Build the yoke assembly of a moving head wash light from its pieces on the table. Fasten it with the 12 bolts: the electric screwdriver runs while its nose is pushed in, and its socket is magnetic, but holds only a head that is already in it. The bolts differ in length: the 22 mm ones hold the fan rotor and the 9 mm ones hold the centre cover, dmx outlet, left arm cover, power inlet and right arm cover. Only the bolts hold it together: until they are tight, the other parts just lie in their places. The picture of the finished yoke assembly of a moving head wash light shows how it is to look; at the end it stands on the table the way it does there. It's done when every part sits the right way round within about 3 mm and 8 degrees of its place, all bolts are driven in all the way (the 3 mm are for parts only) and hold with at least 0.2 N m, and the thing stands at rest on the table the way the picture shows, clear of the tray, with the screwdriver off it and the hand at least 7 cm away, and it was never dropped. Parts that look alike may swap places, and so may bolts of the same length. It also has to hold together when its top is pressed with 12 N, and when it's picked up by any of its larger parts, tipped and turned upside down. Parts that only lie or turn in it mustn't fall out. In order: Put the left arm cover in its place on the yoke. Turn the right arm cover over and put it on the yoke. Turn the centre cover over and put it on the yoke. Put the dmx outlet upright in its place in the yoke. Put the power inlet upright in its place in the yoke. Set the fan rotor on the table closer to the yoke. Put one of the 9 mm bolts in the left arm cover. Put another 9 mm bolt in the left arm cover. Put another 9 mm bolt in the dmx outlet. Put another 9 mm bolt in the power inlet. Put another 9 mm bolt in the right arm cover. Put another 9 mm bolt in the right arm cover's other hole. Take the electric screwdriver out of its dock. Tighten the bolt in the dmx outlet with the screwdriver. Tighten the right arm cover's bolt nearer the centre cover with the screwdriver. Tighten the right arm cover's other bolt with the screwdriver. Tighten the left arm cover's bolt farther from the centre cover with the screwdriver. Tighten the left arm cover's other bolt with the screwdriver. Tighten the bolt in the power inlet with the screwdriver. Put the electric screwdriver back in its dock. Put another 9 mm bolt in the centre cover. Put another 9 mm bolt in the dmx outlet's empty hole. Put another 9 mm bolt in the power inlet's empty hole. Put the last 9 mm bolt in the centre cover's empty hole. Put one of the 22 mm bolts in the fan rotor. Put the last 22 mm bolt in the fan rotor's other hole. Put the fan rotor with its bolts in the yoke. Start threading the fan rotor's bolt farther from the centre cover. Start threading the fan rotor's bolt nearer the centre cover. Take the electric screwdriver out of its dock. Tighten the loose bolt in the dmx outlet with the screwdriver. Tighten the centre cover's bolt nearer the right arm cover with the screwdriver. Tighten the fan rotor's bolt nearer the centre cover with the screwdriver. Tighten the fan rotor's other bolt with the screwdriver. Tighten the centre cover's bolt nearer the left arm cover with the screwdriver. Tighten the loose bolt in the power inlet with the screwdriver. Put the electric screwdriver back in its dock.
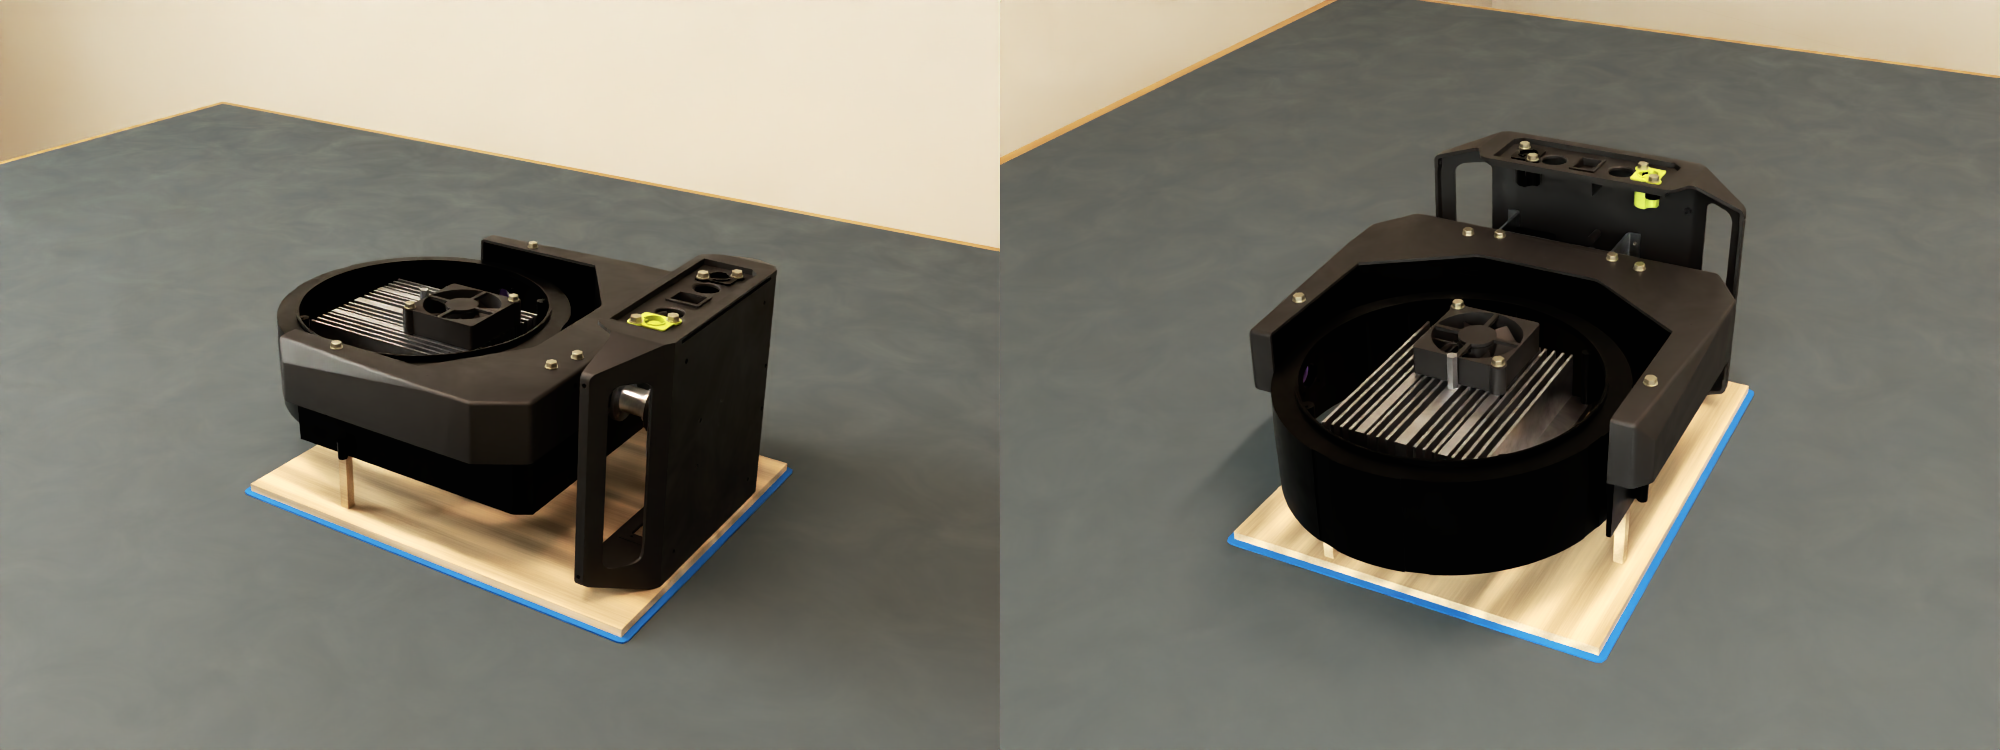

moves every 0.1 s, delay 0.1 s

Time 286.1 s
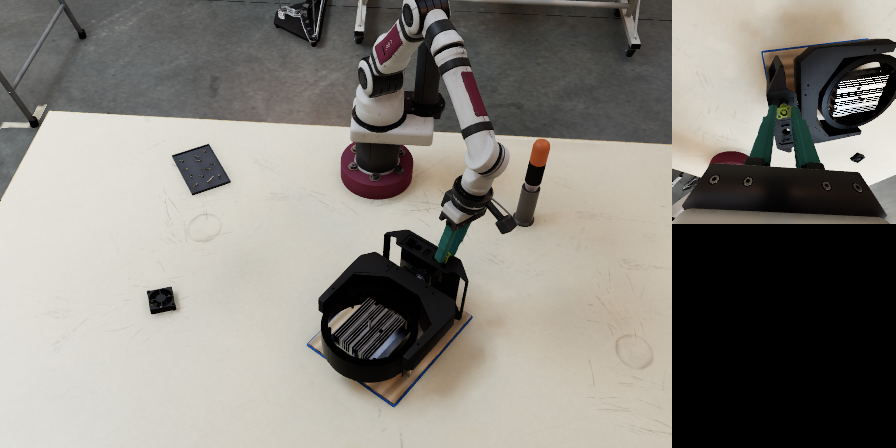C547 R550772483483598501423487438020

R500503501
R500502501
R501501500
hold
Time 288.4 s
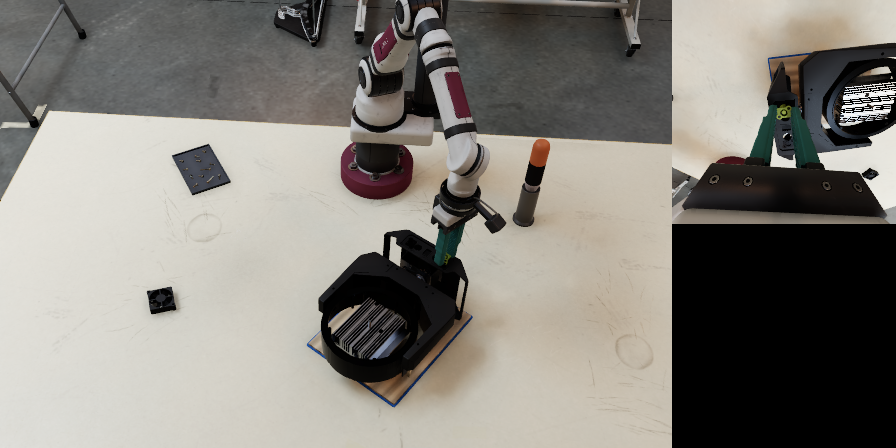C547 R550774483495600501422497438020

R499501500500500497500
R499501500500500497500
R499500500499500498500
R499500501499500498500
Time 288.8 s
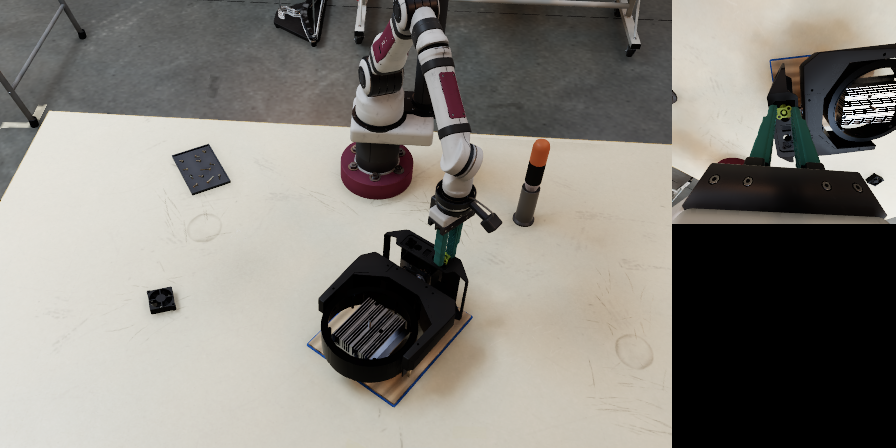C547 R550774483499600501421500438020

R499501501500500497500
hold
R499502500
R499504500
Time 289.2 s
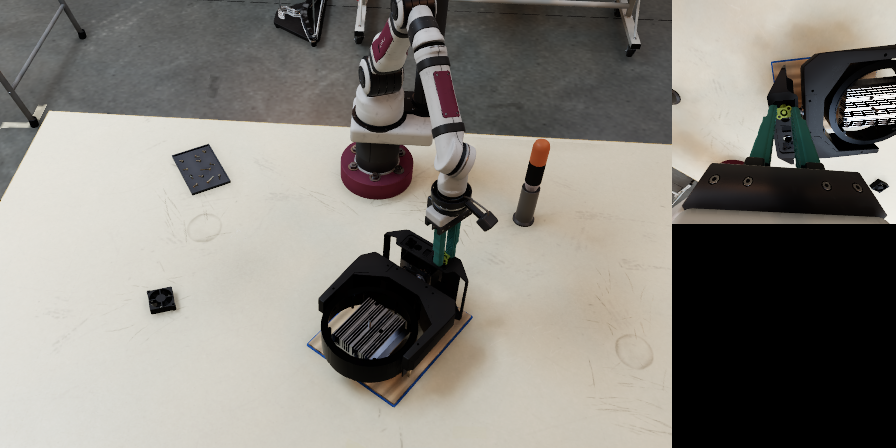C547 R550774483503600501421503438020

R499504500
R499503501500500501500
hold
hold
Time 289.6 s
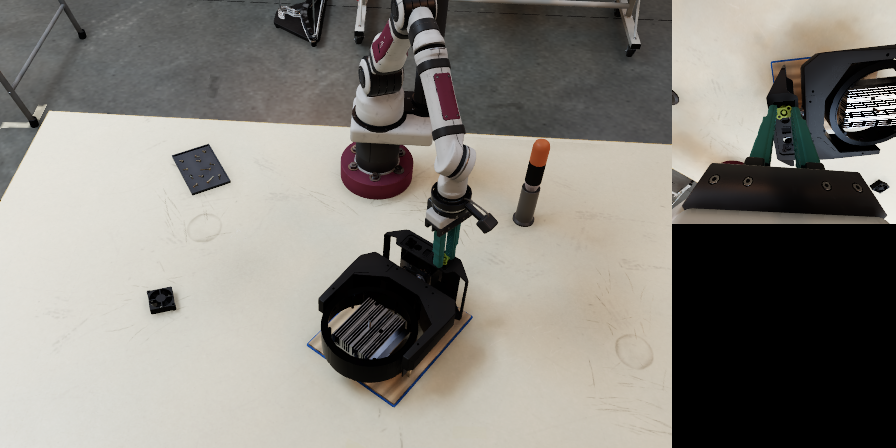C547 R550775483502600501421502438020

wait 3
R499500500501500501515
hold
R499500500500500501506
hold
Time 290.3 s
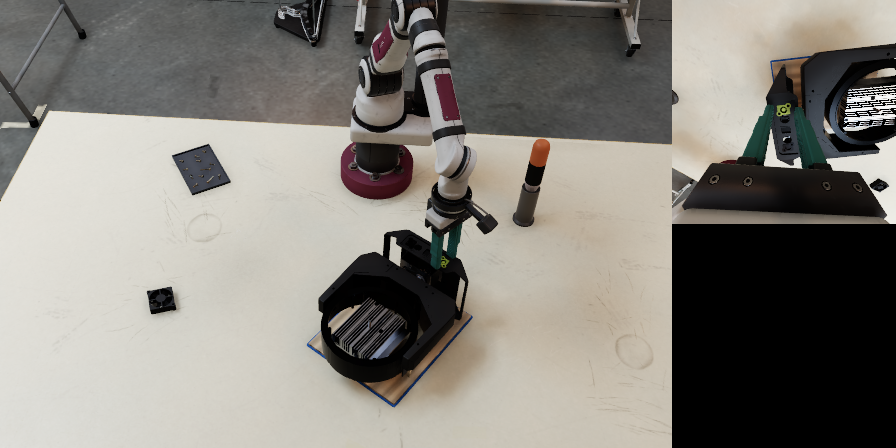C547 R550775483502600501421502438035

R501500501500500500500
hold
R500500500
hold
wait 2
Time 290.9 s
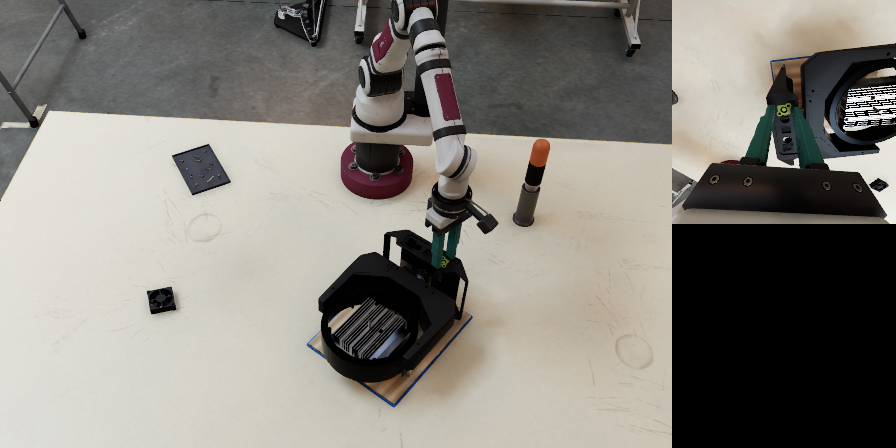C547 R550775483502600501421502438026

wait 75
R500497500
R500490500
R499484500
R496480500500501500500
R487482499501502500500
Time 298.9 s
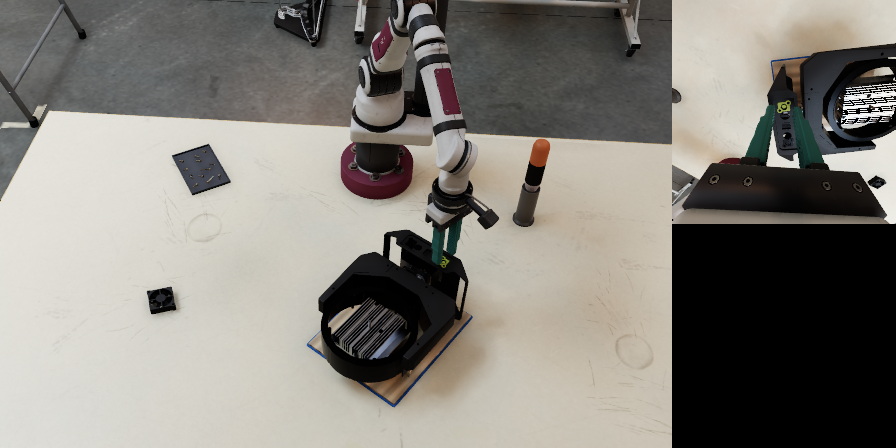C547 R550772484502600501421502438026

R471490499502504499500
R458499499502506498500
R451505499502506499500
R448508500502506499538
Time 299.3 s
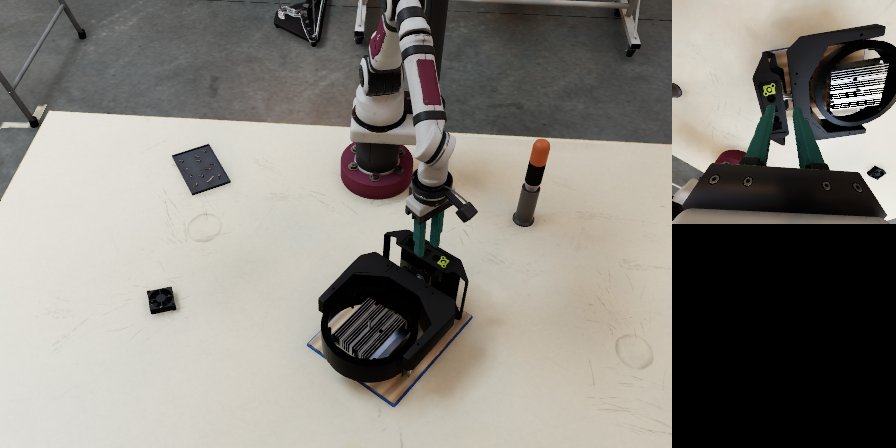C547 R539767483504600503418505443026

R447511501502505499500
R447512502502505500500
R447513502502504500500
R448513502501504500500
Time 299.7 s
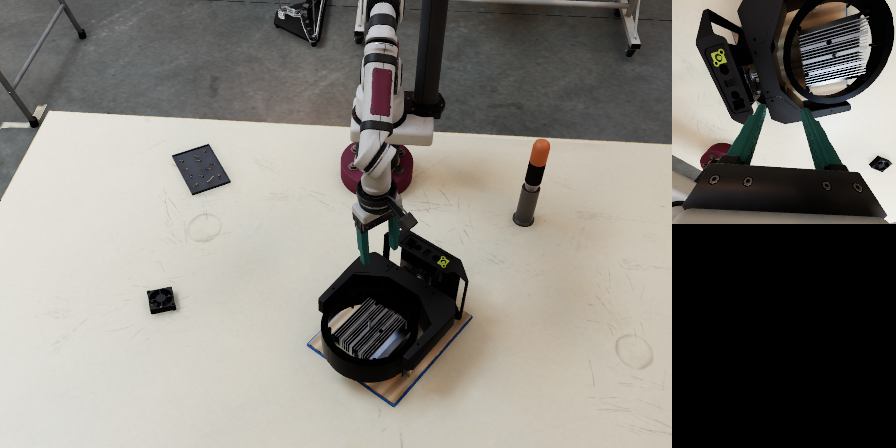C547 R516771483507600505414509450059

R448515502500504500500
R448516502500504500500
R449516502500503500500
R449516502499503500500
